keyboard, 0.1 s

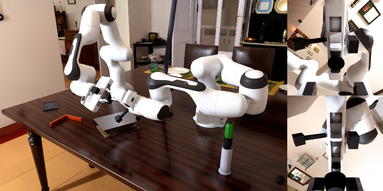R -193 422 1141, 78 0 -63, 45 -71 55, 26. L -141 422 1101, -78 0 63, -44 -71 -55, 44. Camera 632, -1 35 94, 100 2 0

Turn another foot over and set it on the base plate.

R> x3 L> a8 w5
